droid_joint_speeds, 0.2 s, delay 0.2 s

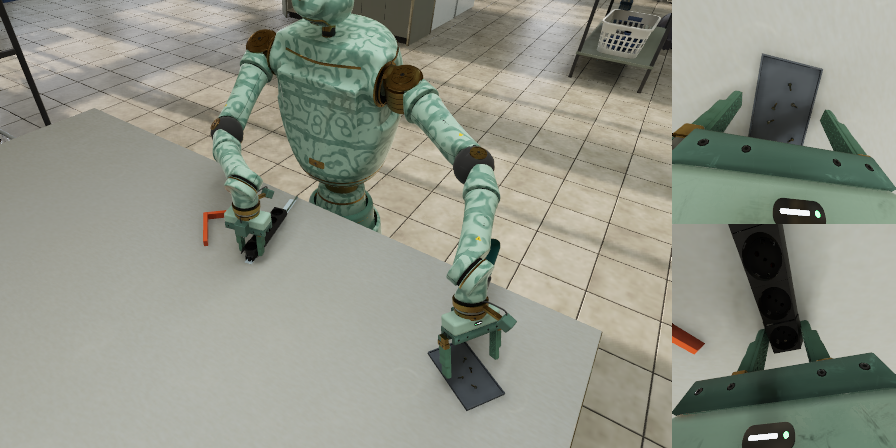R joints 70 -8 -64 59 88 -118 -98, 534 57 32, 0 0 -100, -26 97 0, 45. L joints 75 63 -74 48 92 -72 -114, 542 676 46, 20 29 -94, 84 -54 1, 110. Torso joints 258. Base. Camera 1176 735 866, -65 -42 -63, -56 83 3

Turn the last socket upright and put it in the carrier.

[-0.02, 0.00, -0.01, 0.00, -0.02, 0.02, -0.01, 0.68, 0.00, 0.00, 0.00, 0.00, 0.00, 0.00, 0.00, 0.00, 0.000, 0.000, 0.000, 0.00]
